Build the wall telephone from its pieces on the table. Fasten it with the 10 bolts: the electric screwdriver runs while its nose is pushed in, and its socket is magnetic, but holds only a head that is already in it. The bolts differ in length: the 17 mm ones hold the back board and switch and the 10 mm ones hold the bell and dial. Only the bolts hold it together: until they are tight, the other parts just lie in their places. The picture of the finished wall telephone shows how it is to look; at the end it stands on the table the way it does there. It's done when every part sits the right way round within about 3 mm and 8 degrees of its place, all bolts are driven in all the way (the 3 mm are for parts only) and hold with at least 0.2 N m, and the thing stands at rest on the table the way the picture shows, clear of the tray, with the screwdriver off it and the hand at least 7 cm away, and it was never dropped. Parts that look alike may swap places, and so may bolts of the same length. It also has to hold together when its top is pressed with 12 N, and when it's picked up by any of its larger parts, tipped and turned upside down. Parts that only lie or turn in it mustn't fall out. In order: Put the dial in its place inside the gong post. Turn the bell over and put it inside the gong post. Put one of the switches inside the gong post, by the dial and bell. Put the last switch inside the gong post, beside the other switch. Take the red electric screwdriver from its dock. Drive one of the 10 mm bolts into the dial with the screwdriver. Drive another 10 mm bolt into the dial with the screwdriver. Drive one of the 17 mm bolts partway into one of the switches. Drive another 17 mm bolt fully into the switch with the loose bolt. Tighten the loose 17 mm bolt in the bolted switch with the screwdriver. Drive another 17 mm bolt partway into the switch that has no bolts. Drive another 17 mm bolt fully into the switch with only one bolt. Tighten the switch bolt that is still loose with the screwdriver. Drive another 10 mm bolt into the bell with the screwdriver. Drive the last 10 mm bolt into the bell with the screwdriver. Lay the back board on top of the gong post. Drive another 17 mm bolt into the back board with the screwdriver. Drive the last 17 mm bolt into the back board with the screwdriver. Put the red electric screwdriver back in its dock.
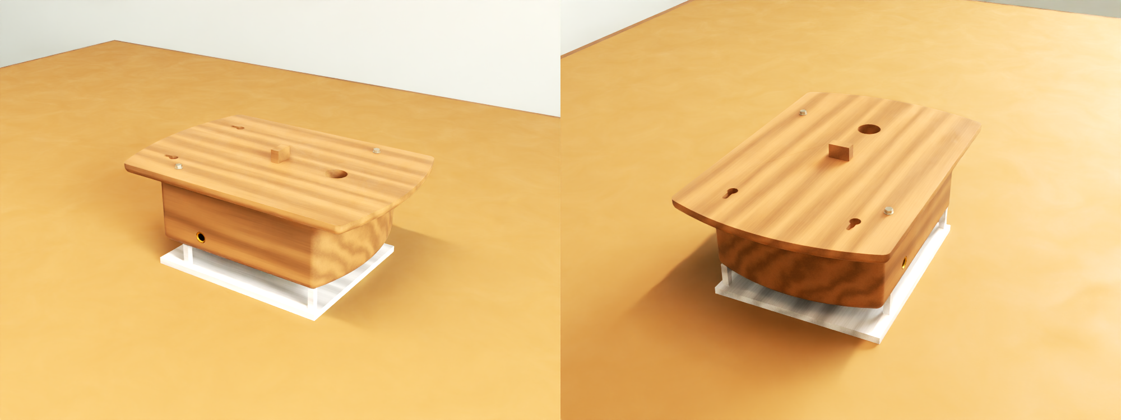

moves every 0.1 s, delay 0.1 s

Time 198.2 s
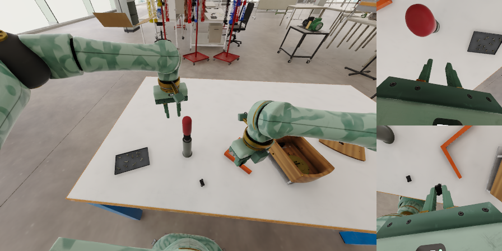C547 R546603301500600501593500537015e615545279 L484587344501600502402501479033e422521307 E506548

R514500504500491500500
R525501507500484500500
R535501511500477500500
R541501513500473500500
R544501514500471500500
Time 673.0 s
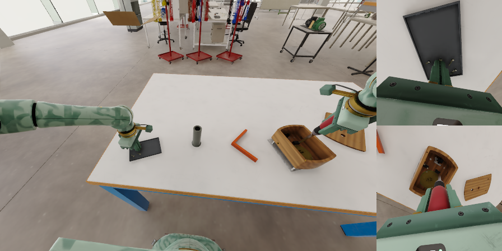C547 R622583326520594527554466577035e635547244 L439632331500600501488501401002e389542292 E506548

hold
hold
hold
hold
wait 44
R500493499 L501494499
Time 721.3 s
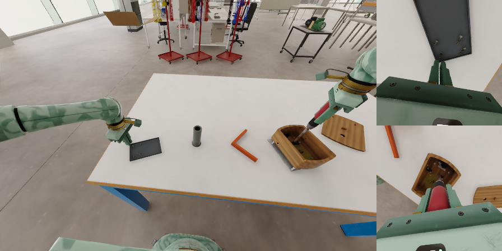C547 R625584338499600501557499582035e626547266 L428627336500600501479501402004e383547286 E506548

hold
R501504500
hold
hold
R500505500
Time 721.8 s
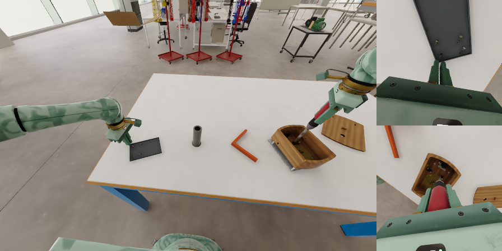C547 R625585338499600501557499582035e626547266 L428627336499600501479501402004e383547286 E506548

hold
hold
hold
hold
hold
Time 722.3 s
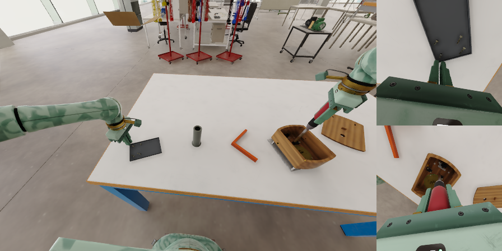C547 R625585338499600501557499582035e625547266 L428627336500600501479501402004e383547286 E506548

hold
hold
hold
hold
R500505500
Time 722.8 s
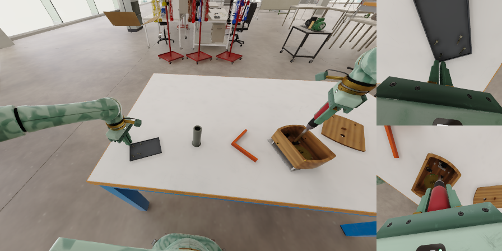C547 R625585338499600501557499582035e625547266 L428627336499600501479501402004e383547286 E506548

hold
hold
hold
hold
hold
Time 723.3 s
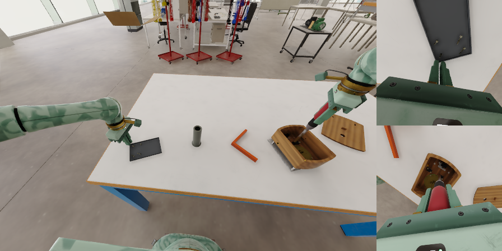C547 R625585338499600501557499582035e625547266 L428627336499600501479501402004e383547286 E506548

hold
hold
R501505499
hold
hold
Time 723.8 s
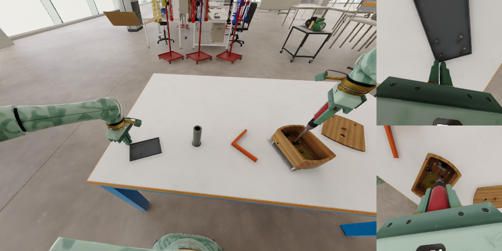C547 R625585338499600502557499582035e626547266 L428627336500600501479501402004e383547286 E506548

hold
hold
hold
R500505500
hold
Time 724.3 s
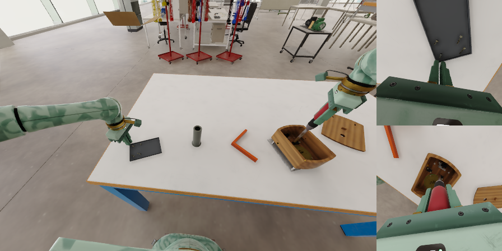C547 R625585338499600502557499582035e626547266 L428627336500600501479501402004e383547286 E506548

hold
hold
hold
hold
hold
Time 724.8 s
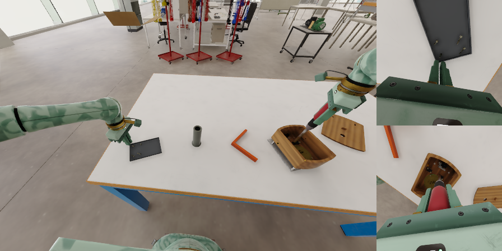C547 R625585338499600501557499582035e625547266 L428627336499600501479501402004e383547286 E506548

hold
hold
R500505500
hold
hold
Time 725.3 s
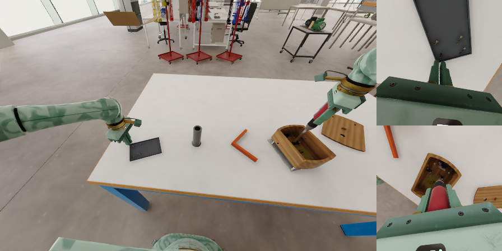C547 R625586338499600501557499582035e625547266 L428627336500600501479501402004e383547286 E506548

hold
hold
hold
hold
hold
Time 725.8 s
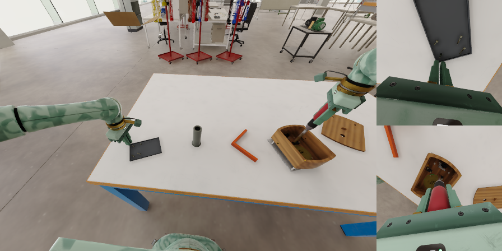C547 R625586338499600501557499582035e625547266 L428627336499600501479501402004e383547286 E506548

hold
hold
hold
L501500500500500500506
L503501499
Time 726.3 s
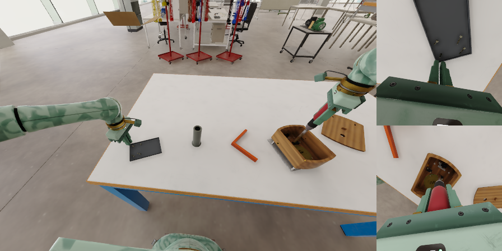C547 R625586338499600501557499582035e625547266 L428627336500600501479501402004e383547286 E506548

L505502498500501500500
L505502498500502500500
L505502499
L505503499500501500500
L505503499
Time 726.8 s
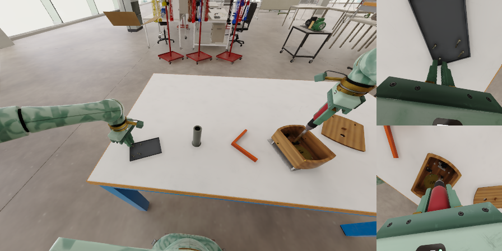C547 R625586338499600501557499582035e625547266 L430628336500600501477501403010e384547287 E506548

L505502499500501500500
L505502499500502500500
L505502499
L504502499500501500500
L504503499
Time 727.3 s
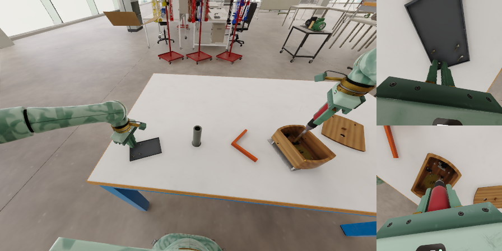C547 R625586338499600501557499582035e625547266 L433629335500600501475501403010e385548288 E506548

L503504499
L502504499
L501504500
L500504500
hold
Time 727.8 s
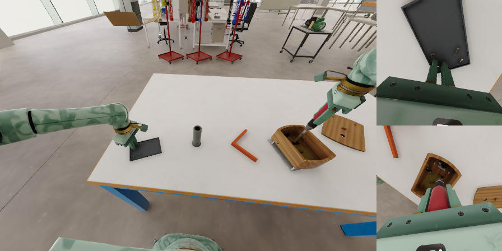C547 R625586338499600501557499582035e625547266 L434632335500600501475501403010e386549288 E506548

hold
L501500500500501500497
hold
L500500500500500500497
R500505500
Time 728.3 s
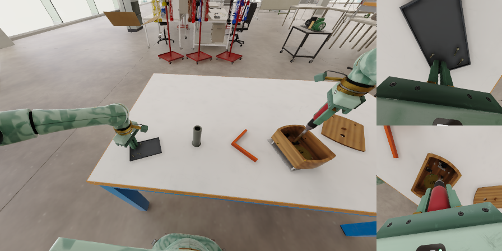C547 R625586338499600501557499582035e625547266 L434632335500600501474501403006e386550288 E506548

hold
L501500500500500500508
hold
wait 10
L502500499
L505500497
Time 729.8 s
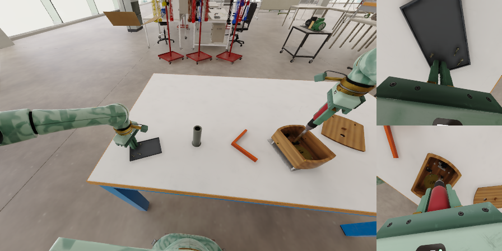C547 R625586338499600501557499582035e625547266 L434632335500600501474501403006e386550288 E506548

L507500495
L507500495
L507500496
L506500496
L504500497
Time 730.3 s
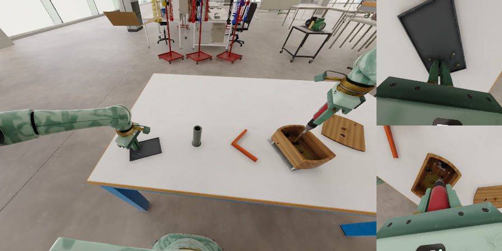C547 R625586338499600501557499582035e625547266 L437632332500600501474501403006e387550289 E506548

L502500499
L501500500
L501500500499500500514
L501500500499500500506
L500500500500500500500
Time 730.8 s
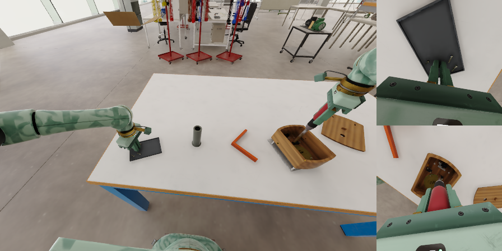C547 R625586338499600501557499582035e625547266 L438632332500600500474500403012e387550289 E506548

hold
hold
hold
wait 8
L499495501500500500497
L495488502500500500508
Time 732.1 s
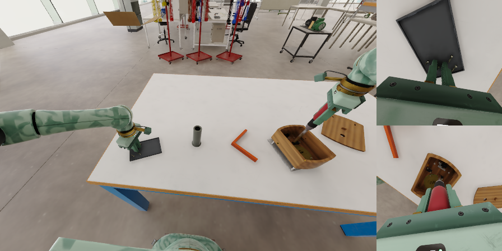C547 R625586338499600501557499582035e625547266 L438632332500600500474500403012e387550289 E506548

L491486503
L487490504500500500497
L487495504
L493498503500500500504
L498499501
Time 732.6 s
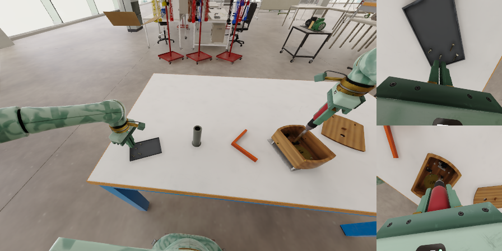C547 R625586338499600501557499582035e625547266 L433627333500600501474501403004e384547286 E506548

hold
L500500500
hold
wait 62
L501500500500501500500
L501502500500503500500
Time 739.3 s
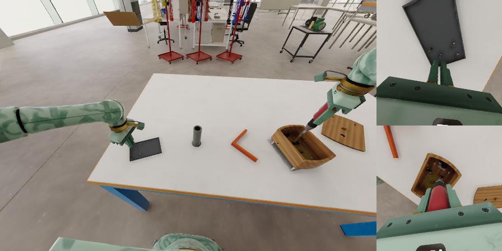C547 R625586338499600501557499582035e625547266 L432627333500600501474501403007e384547286 E506548

L502504500500505500500
L502505500500506500500
L502505500500506500500
L502504500500506500500
L502504500500505500500
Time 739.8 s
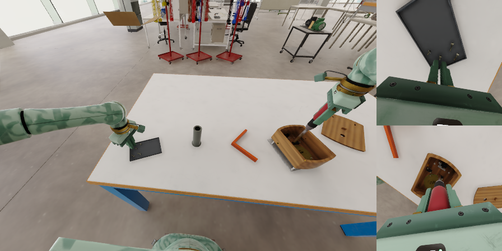C547 R625586338499600501557499582035e625547266 L433629333500600501464501407007e384548287 E506548

L502504500500504500500
L502504500500503500500
L501504501
L500504501
L500504500
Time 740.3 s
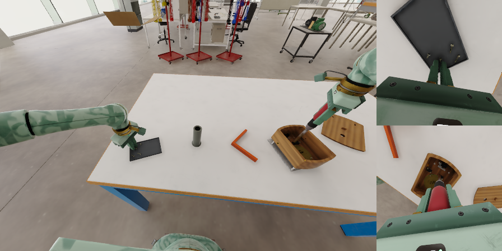C547 R625586338499600501557499582035e625547266 L433632333500600501459501409007e385550287 E506548

hold
L501501500
L501500500500500500497
hold
hold
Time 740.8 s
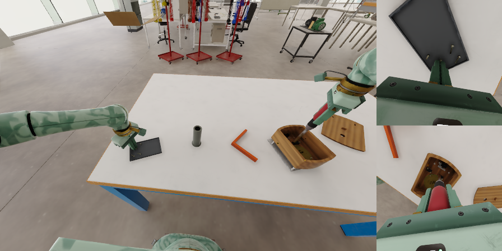C547 R625586338499600501557499582035e625547266 L434632333500600501459501409002e385550287 E506548

hold
hold
hold
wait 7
R500504498501500500500
R499501496503500499500
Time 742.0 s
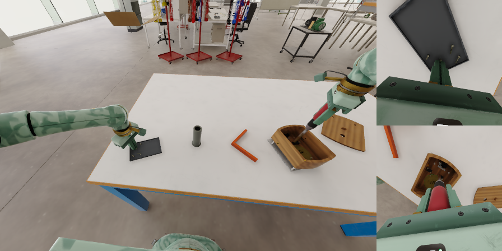C547 R625586337499600502557499582035e626547266 L434632333500600500459501409002e385550287 E506548

R497500492506500498500
R494501489508501496500
R493502487510501495500
R493502486511500494500
R493503486510500494500
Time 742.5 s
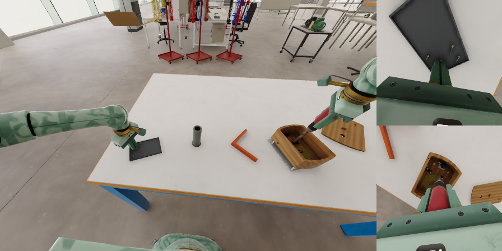C547 R622585332507598517557482580035e631548255 L434632333500600500459501409002e385550287 E506548

R493503487509500495500
R495503489507500496500
R496502492504500497500
R497500494502500499500
R498498496
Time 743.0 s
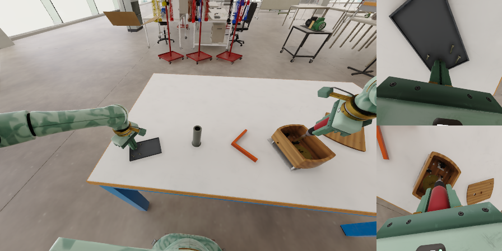C547 R619587326515593532555465576035e636547241 L434632333500600500459500409002e385550287 E506548

R499495498
R500493499
R500494499
hold
hold
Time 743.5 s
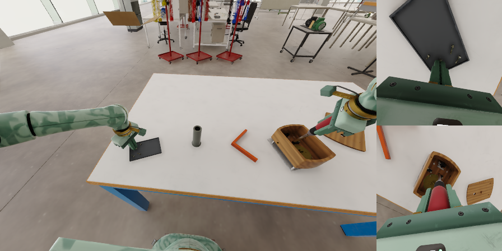C547 R619585326514594532555466576035e636547242 L433632333500600500459500409002e385550287 E506548

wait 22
R500497501499500500500
R501494503498500501500
R503493505496500502500
R507493508493500503500
R510494511491500505500
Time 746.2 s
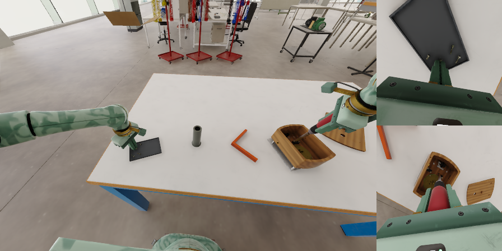C547 R620583327513595528555470578035e635547245 L434632333500600500459500409002e385550287 E506548

R513495512490500505500
R514496512491500505500
R514496512491500505500
R512497510492500504500
R509498507494500503500
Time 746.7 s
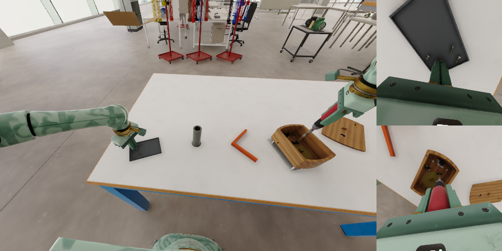C547 R627581335501600508557493582035e628546262 L433632333500600500459500409002e385550287 E506548

R506499504496500502500
R504499502
R502499501499500500500
hold
hold
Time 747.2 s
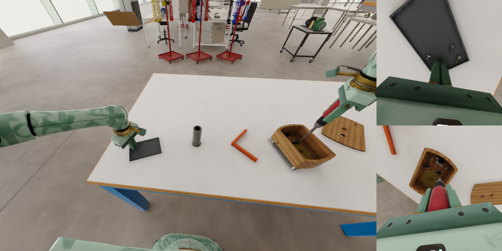C547 R630582337499600502557499582035e626545265 L433632333500600500459500409002e385550287 E506548

hold
hold
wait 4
R500500499
R499502499
R499504499
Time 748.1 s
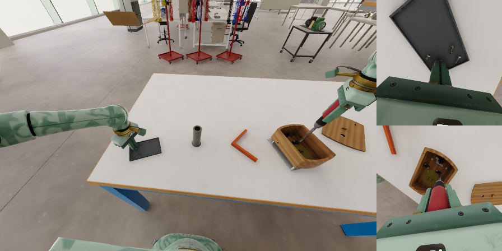C547 R630582337499600502557499582035e626545265 L434632333500600500459500409002e385550287 E506548

R500504500
R500504500
R500505500
hold
hold
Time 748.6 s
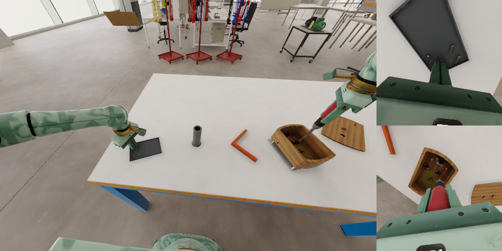C547 R630584337499600502557499582035e626547265 L434632333500600500459500409002e385550287 E506548

hold
R500502499
hold
hold
hold
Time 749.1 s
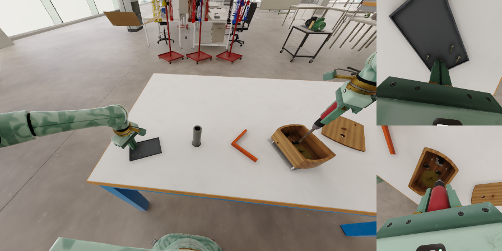C547 R630584337499600502557499582035e626547265 L434632333500600500459501409002e385550287 E506548

R500503500
R500504500
hold
hold
R500504500
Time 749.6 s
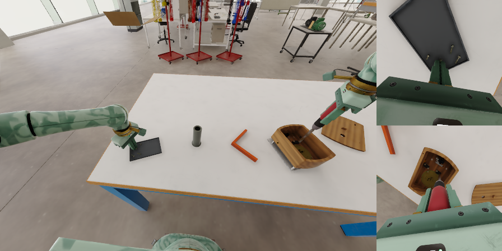C547 R630584337499600502557499582035e626547265 L434632333500600500459501409002e385550287 E506548

hold
R500504499
R500504499
R500505500e501498499
hold
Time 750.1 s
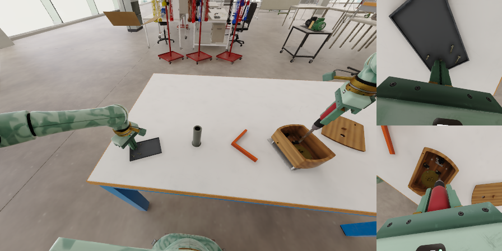C547 R630585337499600502557499582035e626546265 L434633333500600501459501409002e385550287 E506548

hold
hold
hold
R500504499
hold
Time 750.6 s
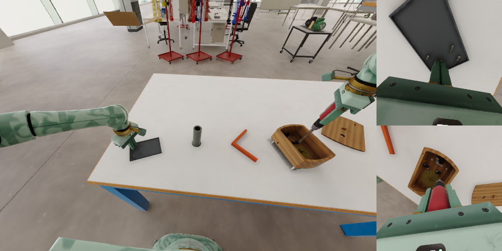C547 R630585337499600502557499582035e626546265 L434633333500600500459501409002e385550287 E506548

R500504500
hold
R500505500
hold
hold
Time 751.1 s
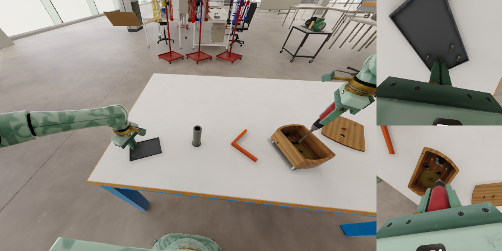C547 R630585337499600502557499582035e626546265 L434633333500600500459501409002e385550287 E506548

hold
hold
hold
hold
hold
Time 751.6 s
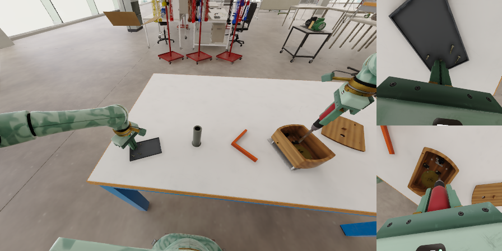C547 R630585337499600502557499582035e626546265 L434633333500600500459501409002e385550287 E506548

hold
hold
R500505500
hold
hold
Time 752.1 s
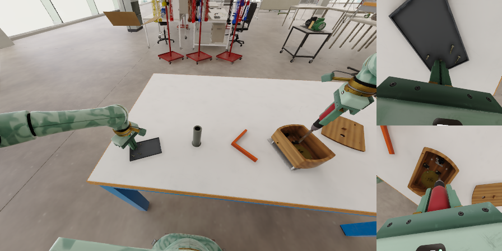C547 R630585337499600502557499582035e626546265 L434633333500600501459501409002e385550287 E506548

hold
hold
hold
hold
hold
